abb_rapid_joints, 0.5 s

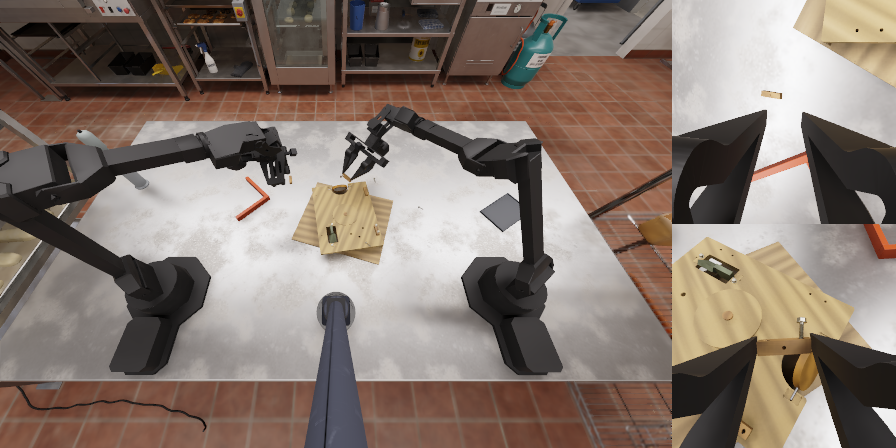R joints 36 41 60 46 85 -105, 397 -42 878, -47 55 -69, 73 69 6, 33. L joints 51 7 99 -20 56 -22, 388 154 914, 42 -9 -90, -90 -17 -41, 22. Head 0 60. Camera -93 0 1412, 50 0 -87, 0 -100 0
T_ROB_R: MoveAbsJ [36.1,40.8,60.3,46.4,85.3,-105.5], vmax, fine, tool0;
T_ROB_R: g_MoveTo 33.0;
T_ROB_L: MoveAbsJ [51.1,6.9,98.8,-19.6,55.6,-22.0], vmax, fine, tool0;
T_ROB_L: g_MoveTo 22.4;
Set_head [0.0,59.9];

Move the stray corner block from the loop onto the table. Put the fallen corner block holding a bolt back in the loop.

T_ROB_R: MoveAbsJ [37.9,42.5,57.5,56.5,89.2,-112.0], vmax, fine, tool0;
T_ROB_R: g_MoveTo 23.0;
T_ROB_L: MoveAbsJ [58.4,7.6,98.4,-28.4,51.8,-28.0], vmax, fine, tool0;
